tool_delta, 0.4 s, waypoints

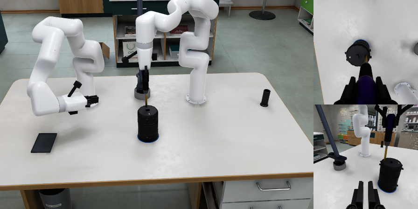R -306 880 1357, 82 18 54, 55 0 -83, 8. L -53 771 1407, 0 100 0, -11 1 99, 35. Camera 1119, 0 56 83, 100 0 0

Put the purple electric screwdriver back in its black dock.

R500500500500500500501 L458465462499500506465
